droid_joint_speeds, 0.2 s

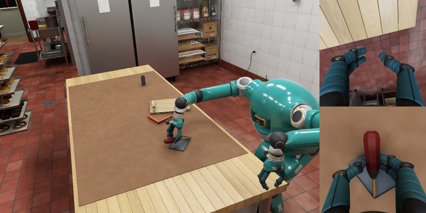R joints 98 49 -44 85 65 -94 125, 657 -142 809, 29 7 -95, 25 -97 0, 24, tips 0 -21 145, 12 21 146, -12 20 147. L joints 63 115 -31 120 -72 79 -163, 411 399 831, 0 0 -100, -96 27 0, 29, tips 0 24 145, 12 -22 146, -12 -23 146. Torso joints 311. Base. Camera 1092 1041 1669, -26 -85 -45, -94 33 -7

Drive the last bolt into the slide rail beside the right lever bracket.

[-0.01, 0.01, 0.01, 0.03, 0.00, -0.01, 0.01, 0.93, 0.000, 0.000, 0.000, 0.000, 0.000, 0.000, 0.000, 0.000, 0.000, 0.00, 0.00, 0.00, 0.00, 0.00, 0.00, 0.00, 0.77, 0.000, 0.000, 0.000, 0.000, 0.000, 0.000, 0.000, 0.000, 0.000, 0.000, 0.000, 0.000, 0.00]
